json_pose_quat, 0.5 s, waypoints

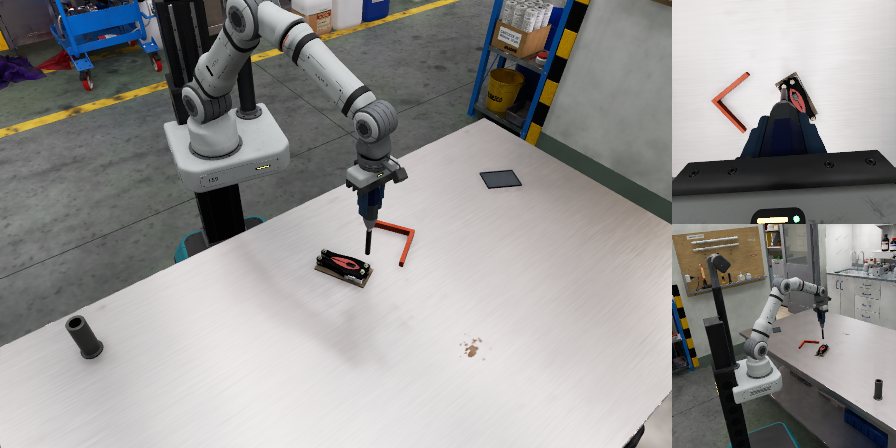R 632 237 236, 4 0 -100, 25 -97 1, 34. Base. Camera 1333 -184 979, -64 31 -70, 41 91 2
{"arm": {"position": [0.632, 0.237, 0.236], "rotation": [0.001, 0.992, 0.125, 0.020], "gripper": 0.034}, "base": [0.000, 0.000, 0.000]}

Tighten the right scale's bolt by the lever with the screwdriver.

{"arm": {"position": [0.635, 0.238, 0.216], "rotation": [0.001, 0.992, 0.125, 0.009], "gripper": 0.000}}
